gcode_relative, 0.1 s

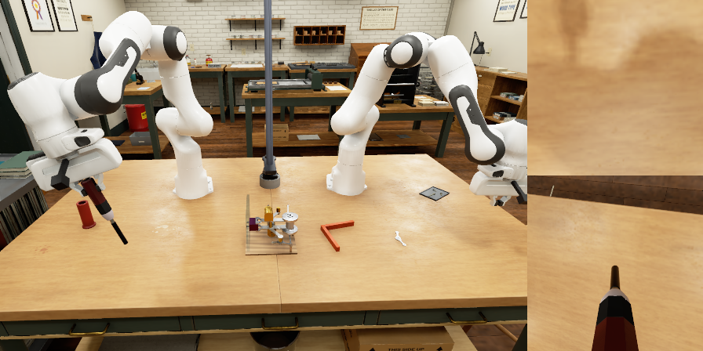R 610 -480 315, 0 27 -96, 12 -95 -27, 28. L 418 772 128, 0 0 -100, -6 -100 0, 9. Camera 1300 -54 674, -90 2 -43, 2 100 -1

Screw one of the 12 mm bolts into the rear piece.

T1 G91 G1 X4.5 Y22.0 Z1.2 A0.8 B-0.2 C0.9 S0.0
T2 G91 G1 X-21.1 Y8.6 Z-4.0 A0.0 B-0.1 C2.1 S9.3
